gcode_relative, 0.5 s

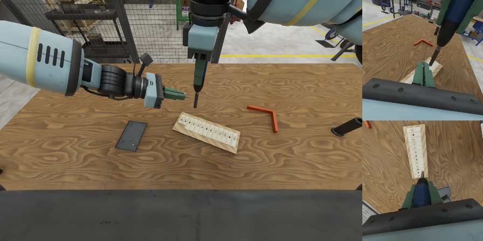R 488 -51 1063, 0 0 -100, -96 28 0, 28. L 510 -1 971, 16 -91 -39, -99 -17 1, 2. Base. Head 0 55. Camera 198 0 1264, 57 0 -82, 0 -100 0

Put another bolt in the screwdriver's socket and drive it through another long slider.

T1 G91 G1 X0.7 Y1.1 Z-12.6 A0.0 B0.0 C0.0 S0.0
T2 G91 G1 X-7.2 Y-25.3 Z-80.4 A-14.5 B-2.5 C-28.7 S5.4
